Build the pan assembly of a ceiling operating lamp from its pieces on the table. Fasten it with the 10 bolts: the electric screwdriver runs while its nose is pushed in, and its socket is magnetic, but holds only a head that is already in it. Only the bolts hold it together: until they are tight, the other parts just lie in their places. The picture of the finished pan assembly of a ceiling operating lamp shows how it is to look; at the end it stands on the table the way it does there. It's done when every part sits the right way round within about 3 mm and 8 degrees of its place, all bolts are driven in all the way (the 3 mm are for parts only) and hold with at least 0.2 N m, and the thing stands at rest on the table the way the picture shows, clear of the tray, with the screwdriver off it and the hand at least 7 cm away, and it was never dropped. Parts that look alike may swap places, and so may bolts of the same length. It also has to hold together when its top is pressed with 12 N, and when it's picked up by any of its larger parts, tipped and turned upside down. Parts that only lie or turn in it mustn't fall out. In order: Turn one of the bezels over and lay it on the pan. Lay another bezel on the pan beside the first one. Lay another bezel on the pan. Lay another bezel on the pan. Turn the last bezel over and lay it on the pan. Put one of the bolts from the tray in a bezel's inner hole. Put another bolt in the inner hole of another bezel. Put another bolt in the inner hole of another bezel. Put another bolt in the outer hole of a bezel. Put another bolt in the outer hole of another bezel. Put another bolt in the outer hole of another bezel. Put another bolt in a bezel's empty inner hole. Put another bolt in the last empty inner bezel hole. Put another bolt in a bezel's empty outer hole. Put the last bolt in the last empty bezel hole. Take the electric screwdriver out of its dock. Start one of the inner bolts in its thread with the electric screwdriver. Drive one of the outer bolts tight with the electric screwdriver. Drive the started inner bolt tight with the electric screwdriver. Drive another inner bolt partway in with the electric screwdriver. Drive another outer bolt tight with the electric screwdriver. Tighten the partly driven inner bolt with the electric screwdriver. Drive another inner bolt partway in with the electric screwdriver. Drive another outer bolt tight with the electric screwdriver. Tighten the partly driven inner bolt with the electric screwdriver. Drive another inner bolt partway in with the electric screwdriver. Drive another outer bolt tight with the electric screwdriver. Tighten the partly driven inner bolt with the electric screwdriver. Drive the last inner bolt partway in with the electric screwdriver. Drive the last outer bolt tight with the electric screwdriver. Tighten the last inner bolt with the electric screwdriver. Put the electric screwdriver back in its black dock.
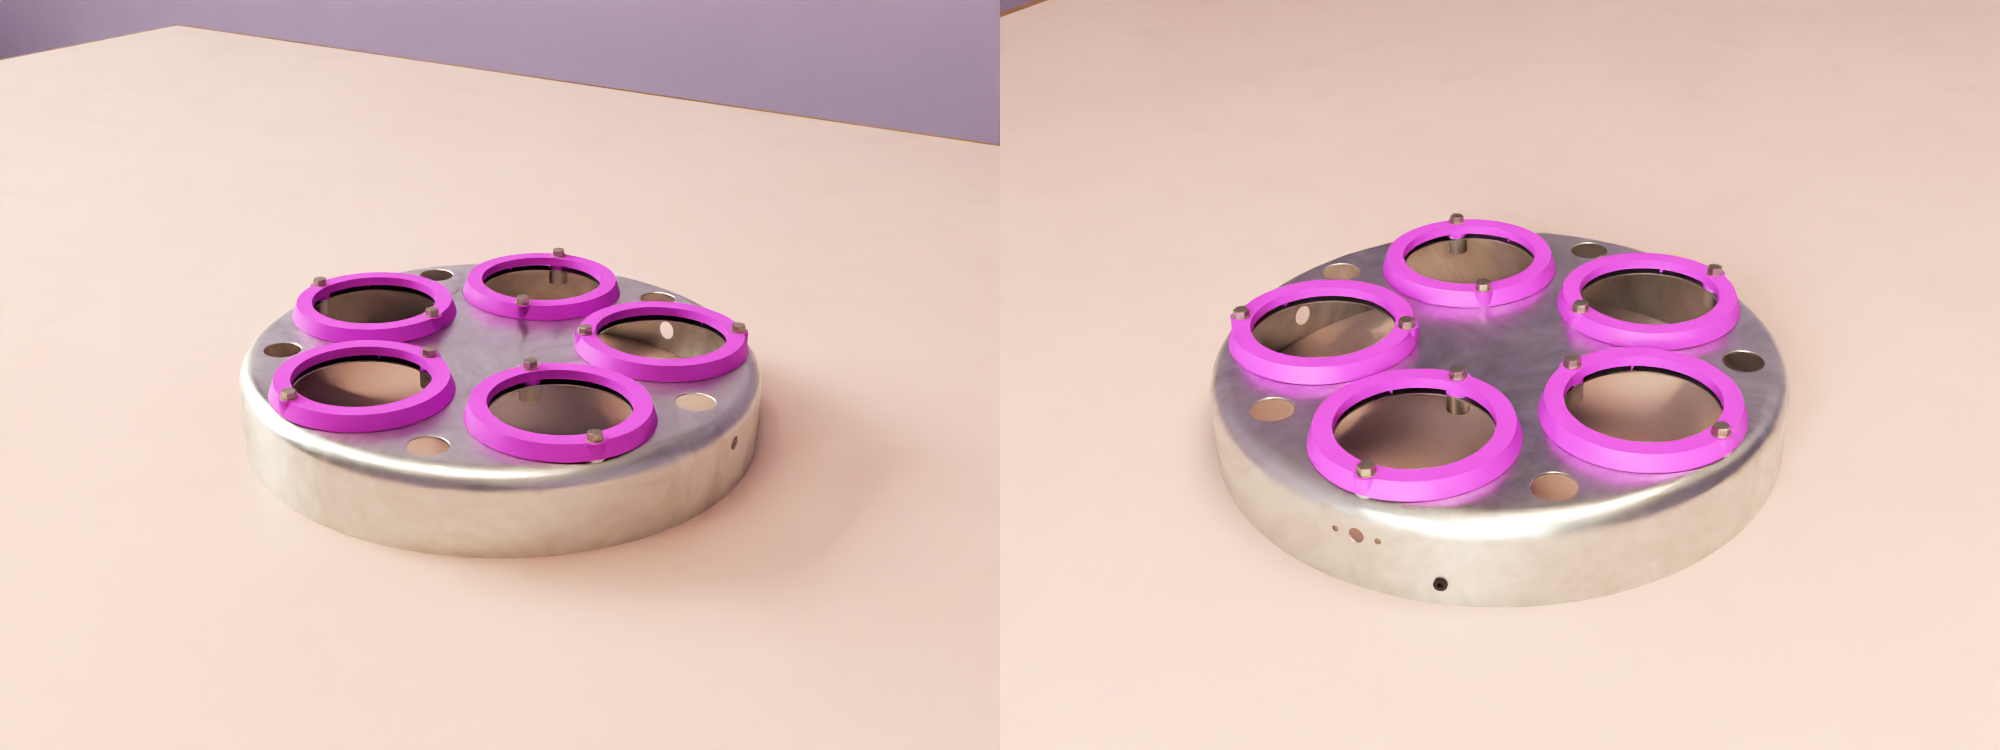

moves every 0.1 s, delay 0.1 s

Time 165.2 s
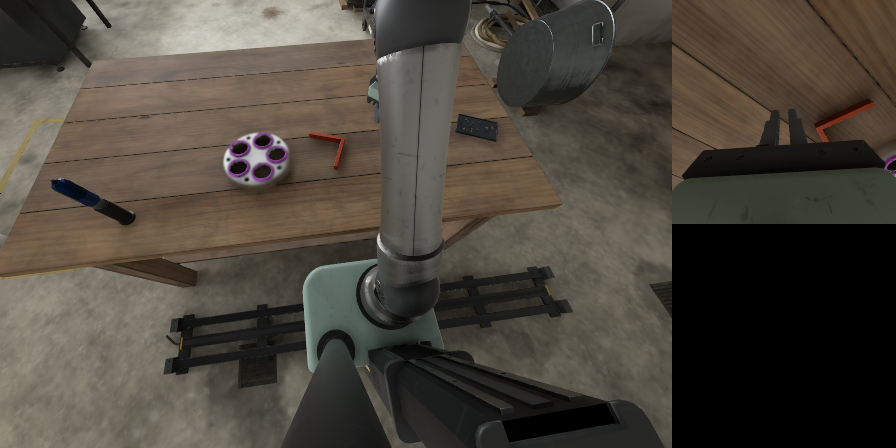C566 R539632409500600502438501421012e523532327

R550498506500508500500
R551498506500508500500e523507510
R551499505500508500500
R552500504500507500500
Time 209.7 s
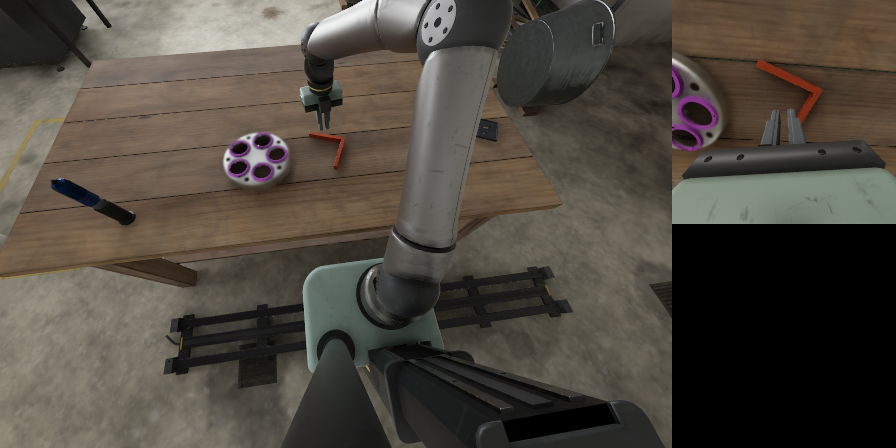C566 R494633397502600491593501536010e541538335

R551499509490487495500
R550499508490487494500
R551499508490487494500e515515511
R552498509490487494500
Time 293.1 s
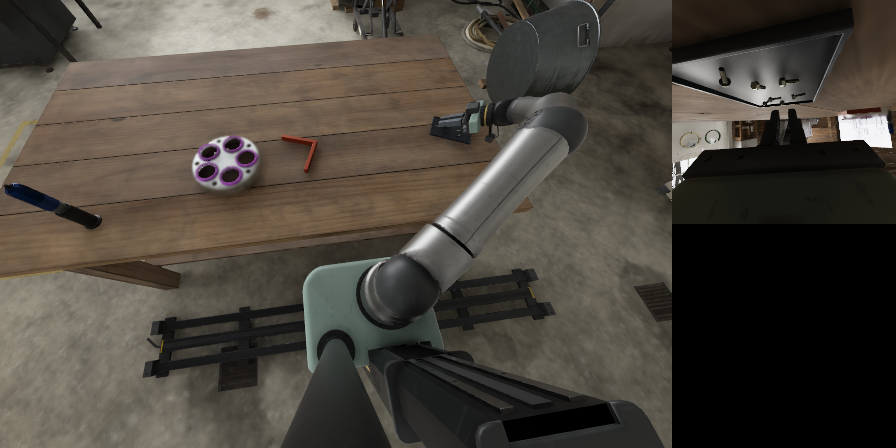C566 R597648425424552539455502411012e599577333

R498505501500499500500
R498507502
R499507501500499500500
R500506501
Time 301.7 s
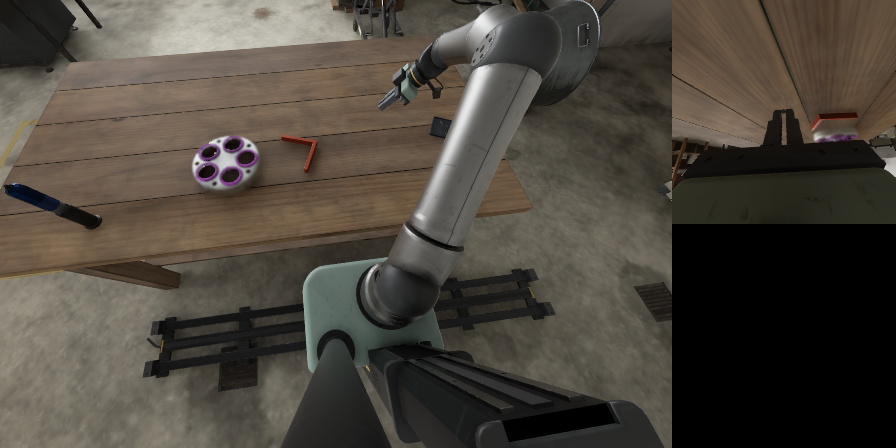C566 R535633425440580508489502401006e561546338

R451498485499491490500
R452499484499492490500
R451499484500492490500
R450500486501492490500e470493496
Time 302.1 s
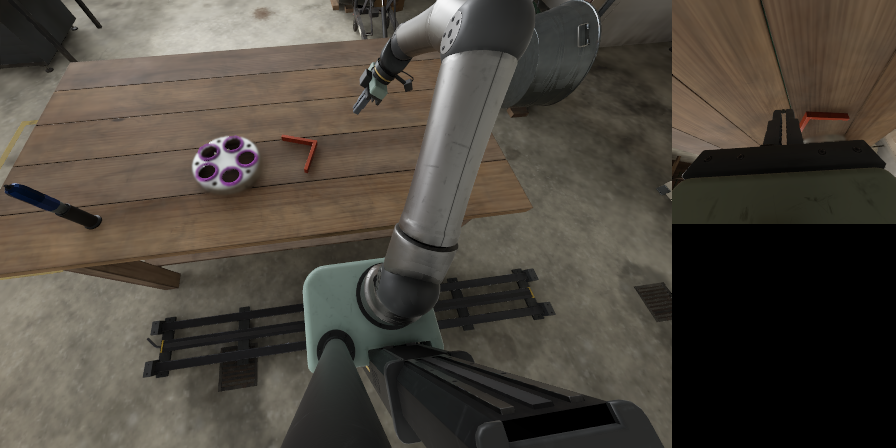C566 R513632418452588500502502400006e546539336

R450501485501491490500
R452501482501491491500
R451499483501492491500
R450498486501492490500
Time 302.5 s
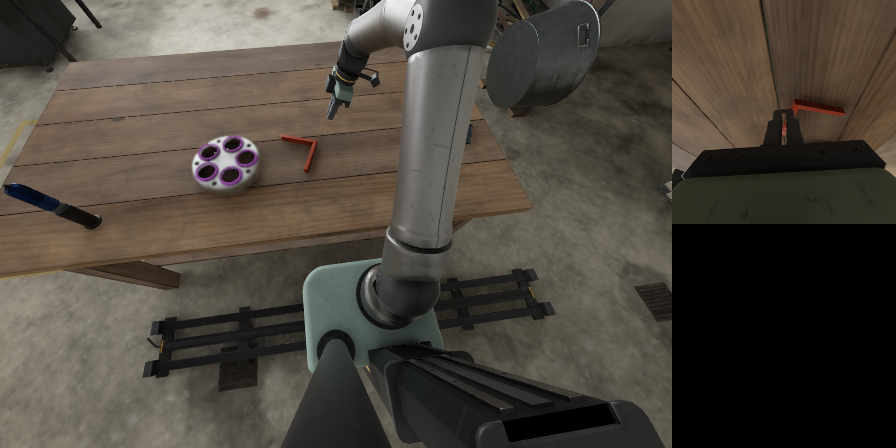C566 R491632411466594496516502401006e532536333

R449500486502492490500
R449502484502492491500
R448502484503491491500
R447502485503491491500
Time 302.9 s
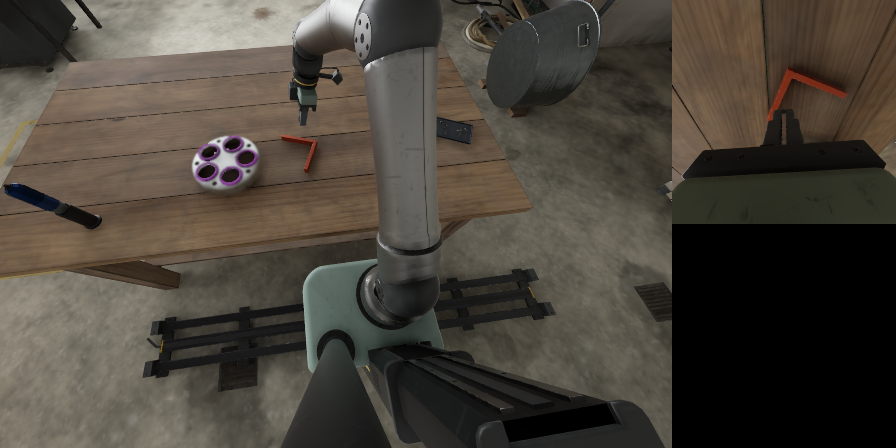C566 R468632404481598496528501404006e517536332

R448501485503492491500
R450500484504492491500
R451500482504492491500
R453501480504492491500
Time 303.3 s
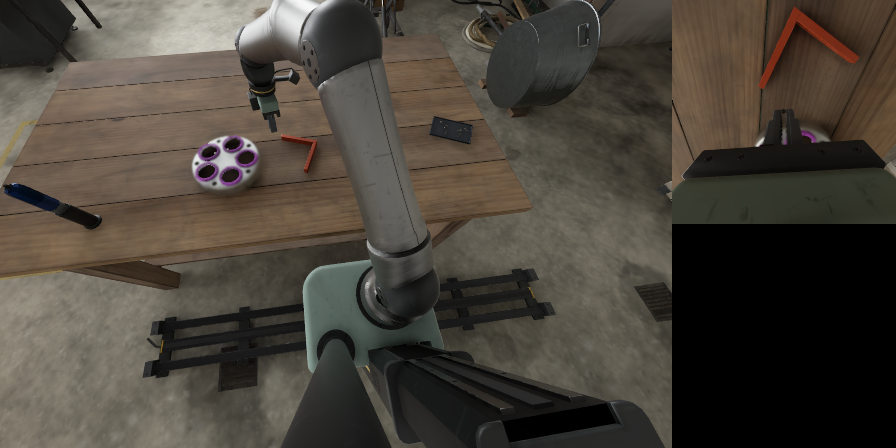C566 R445633397495600499541501409006e500541329

R455502477504492492500
R457501473505492492500e470511488
R458501471505492492500
R457502469505492492500
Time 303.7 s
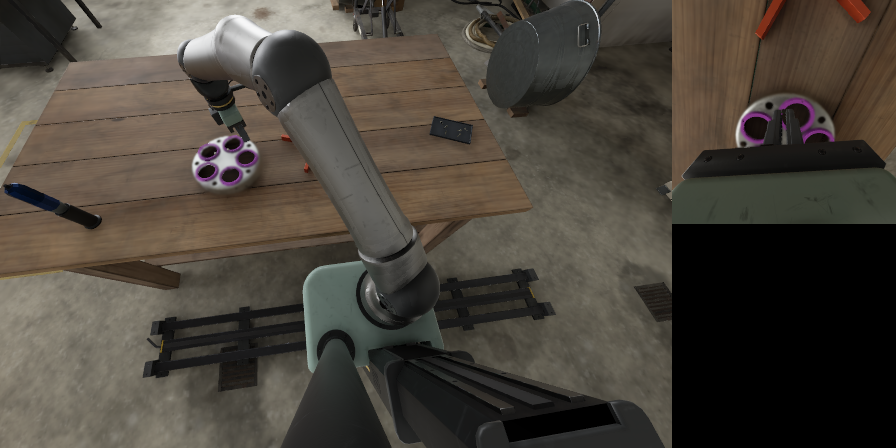C566 R424633386508600506552501414006e485546324

R457504468505492493500
R457506469505492493500
R458505470505492493500
R459503470506492493500
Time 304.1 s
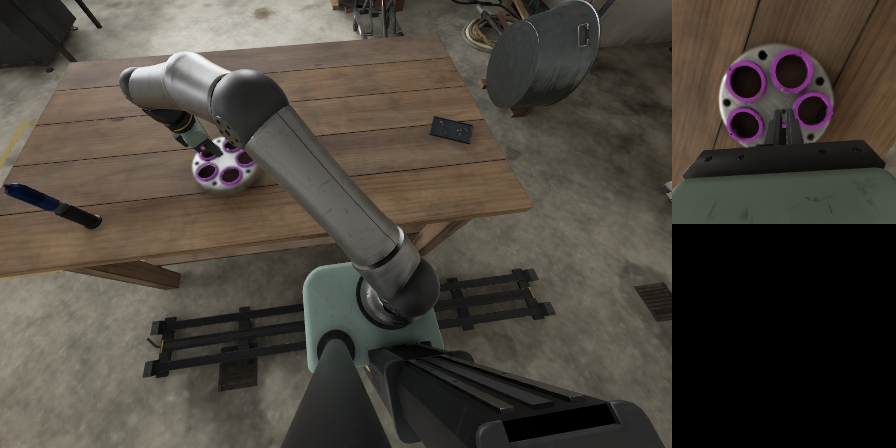C566 R403635371519597516563500422006e466556314

R465503473505493494500
R471507478504495495500
R481511487503497497500
R490514493502498499500
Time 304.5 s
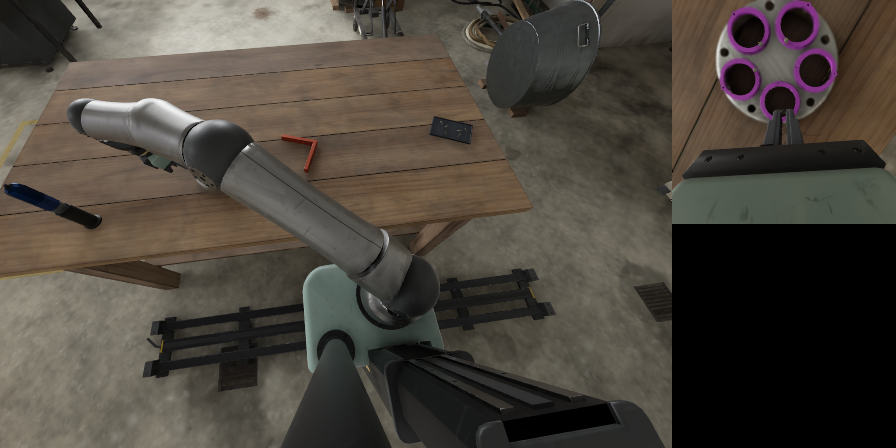C566 R389637361525594524569500428006e457565309

R496511498
R499507500
hold
hold
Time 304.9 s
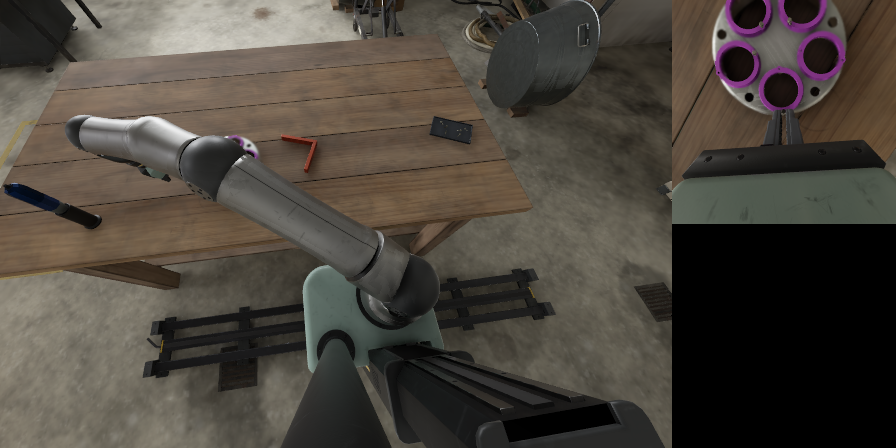C566 R387641359526593526571500429006e455569307

hold
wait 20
R499501501
R498503501
R498504501
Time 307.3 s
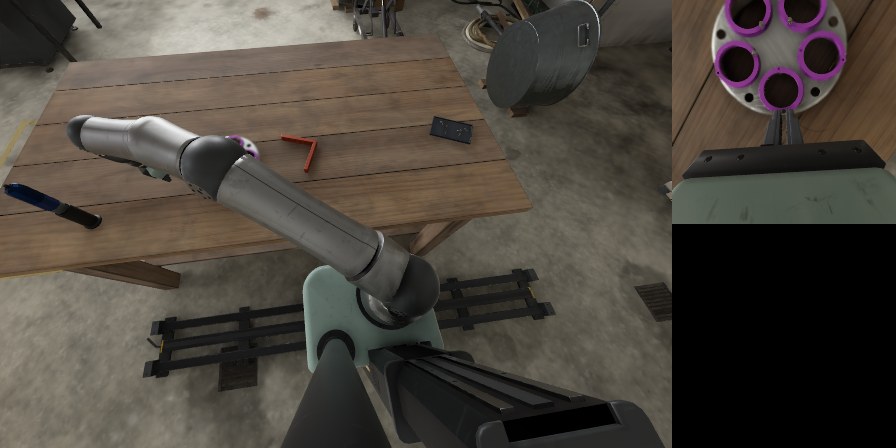C566 R386642359526593526571500429006e454570308

R499503501
hold
hold
hold
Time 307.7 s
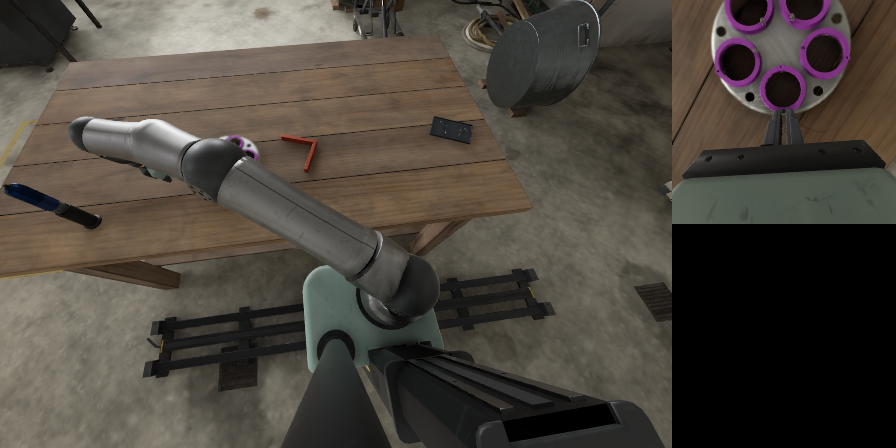C566 R386643359526593526571500429006e454571308

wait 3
R500501500
hold
R501502499
R501502499
R500502500
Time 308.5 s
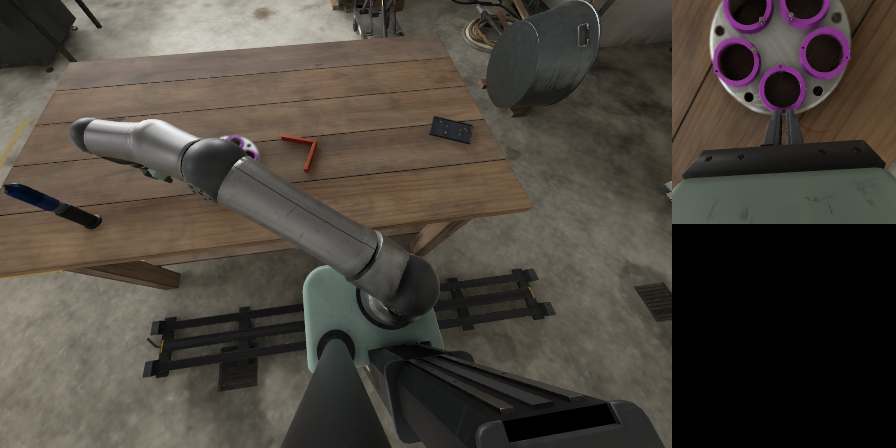C566 R386643359526593526571500429006e454570308

R500503500
R500504500
hold
R500501500
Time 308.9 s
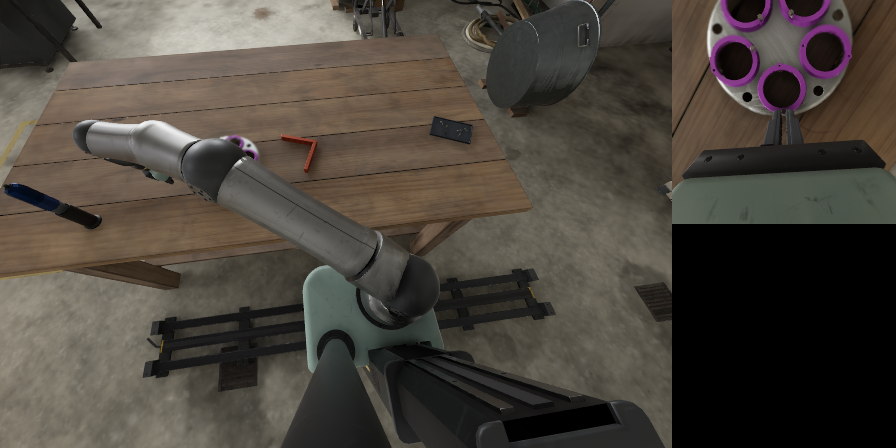C566 R386645359526593526571500429006e454571308

hold
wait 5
R499500500
R498499499
hold
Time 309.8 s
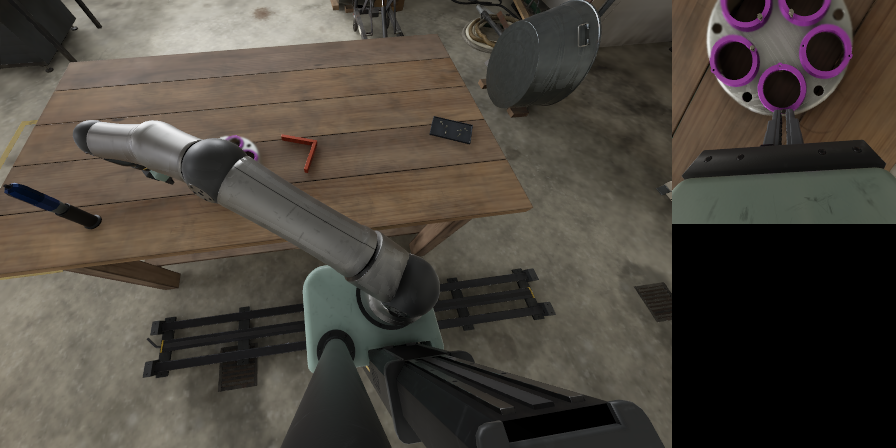C566 R386645359526593526571500429006e454571308

R500500500
hold
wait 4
R501500500
R501501500
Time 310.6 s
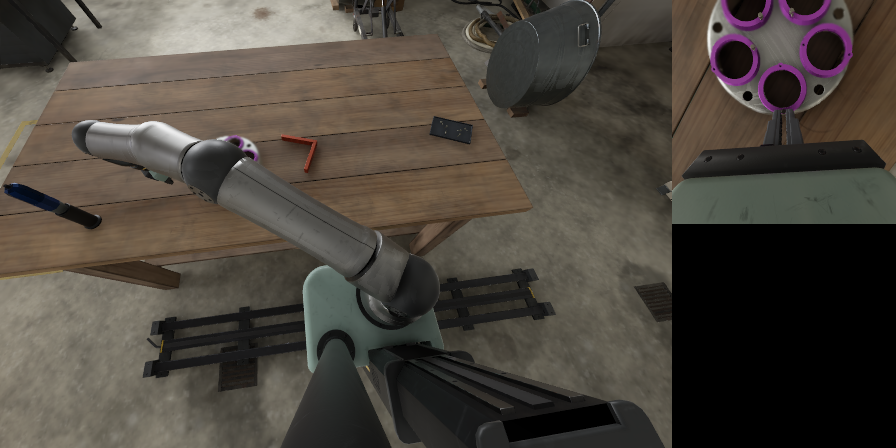C566 R386645359526593526571500429006e454571308

R500502500
R500503500
R500503500
hold
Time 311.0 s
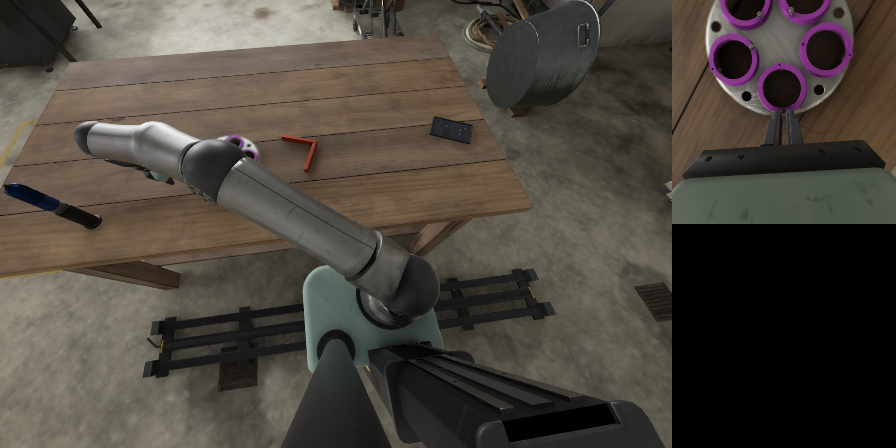C566 R386645359526593526571500429006e454571308

R501502501
hold
hold
R500502500500500499500
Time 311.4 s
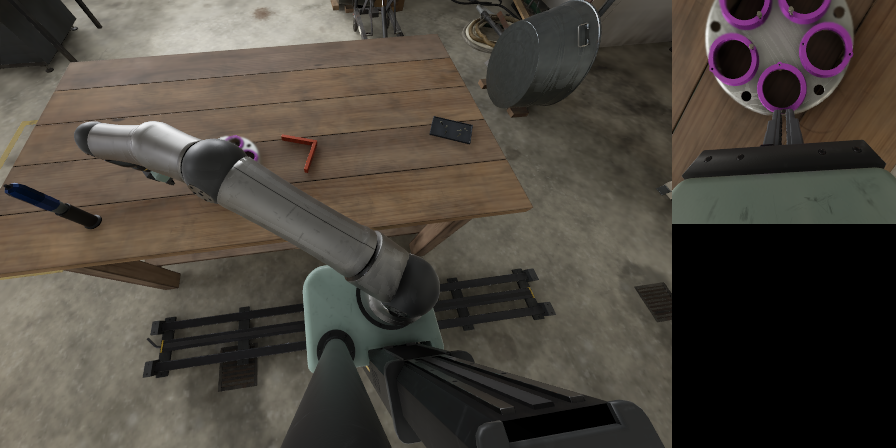C566 R386645359525593526571501429006e454571308

hold
R499502499
R500502498
hold
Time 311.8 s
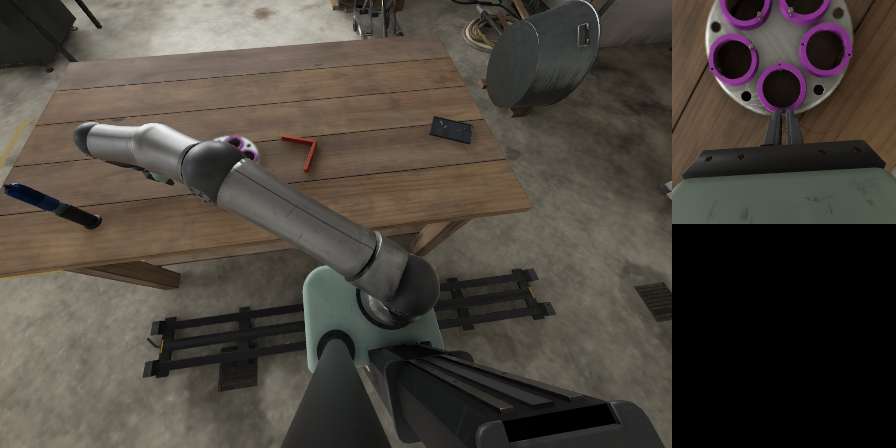C566 R386645359526593526571500429006e453572307

R501502499
hold
R500502500
hold
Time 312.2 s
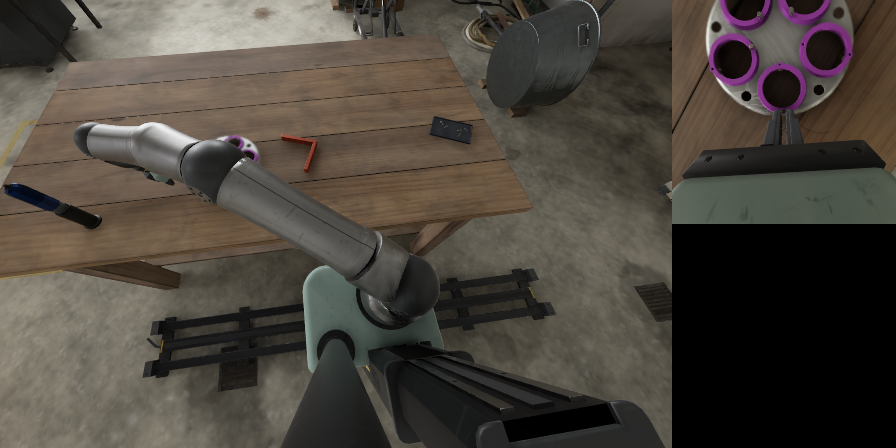C566 R386645359526593526571500429006e454571307

R500502500499500500500
hold
hold
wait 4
R500502500500500500515
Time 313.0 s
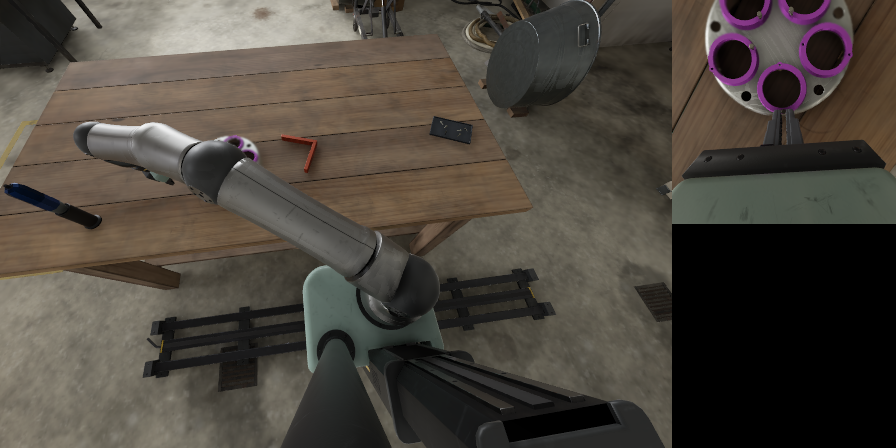C566 R386645359526593526571500429006e454572308

R500502500500500500504
hold
hold
hold
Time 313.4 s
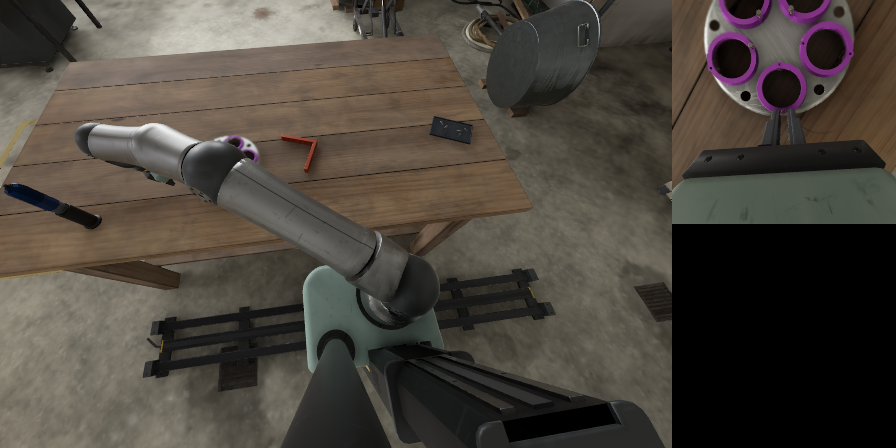C566 R386646359526593526571500429010e454572308

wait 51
R500499500
R500498500
R500494500
R500489500
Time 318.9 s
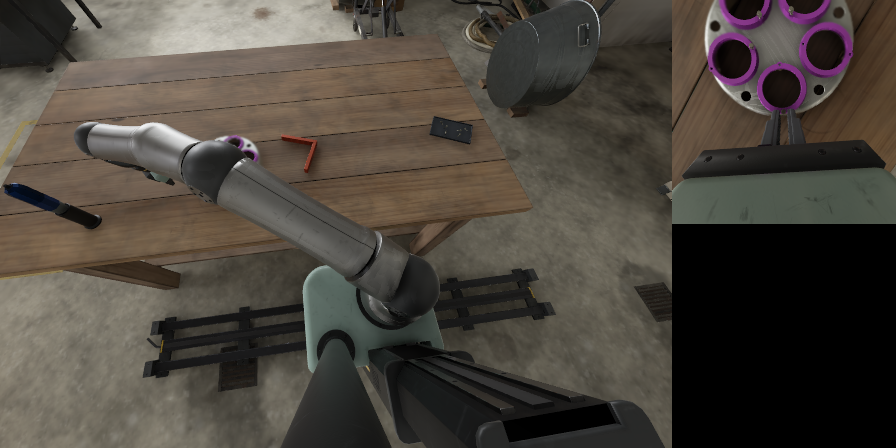C566 R386645359526593526571500429010e454571308

R501482500498500502500
R501477500495500505500
R500475501494500507500
R498478499493500508500
